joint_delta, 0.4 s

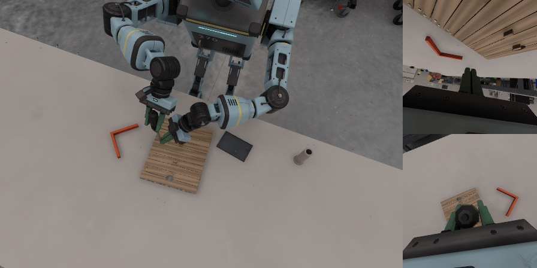R joints 142 19 -96 78 -102 83 -110, 671 -101 1057, 54 -10 -84, -18 -98 0, 35. L joints 106 13 -77 78 66 -47 9, 653 -89 889, 43 -62 -66, 82 57 0, 2. Torso joints 351. Base. Camera 1010 138 1811, -42 -8 -90, -28 96 5

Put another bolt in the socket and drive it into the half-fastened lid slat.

R501501500501499500501465 L498499500497500503497514 B500500500
